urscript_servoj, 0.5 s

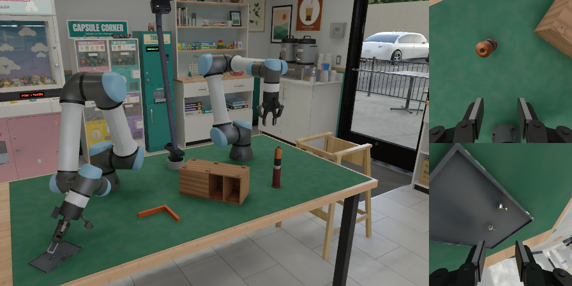R joints -37 27 131 194 109 -121, 541 -707 53, 26 -59 -77, 93 -8 37, 36. L joints -5 -18 108 89 90 -25, 431 319 331, 0 -1 -100, -34 -94 0, 40. Camera 1676 -737 758, -81 48 -32, 51 86 0
servoj([-0.6387, 0.4747, 2.2800, 3.3803, 1.8939, -2.1116]) # right
rq_move(148) # right
servoj([-0.0882, -0.3163, 1.8767, 1.5592, 1.5709, -0.4339]) # left
rq_move(135) # left

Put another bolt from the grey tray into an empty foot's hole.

servoj([-0.6033, 0.5759, 2.3135, 3.6574, 1.9716, -2.6704]) # right
